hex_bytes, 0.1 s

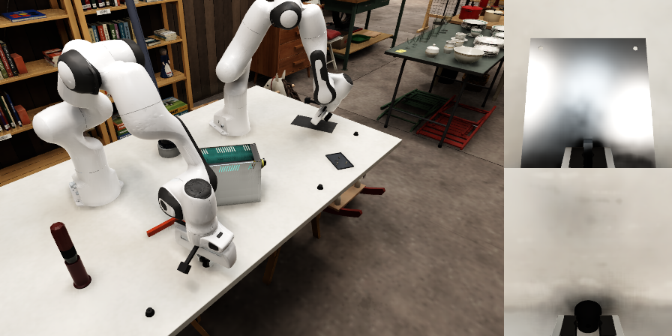R -136 825 673, 0 100 1, -87 -1 49, 18. L 330 827 1581, -43 88 21, 43 0 90, 6. Camera 847, 0 58 81, 100 0 0

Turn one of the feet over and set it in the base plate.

800800800800800800D118107F97D7800800800FFF
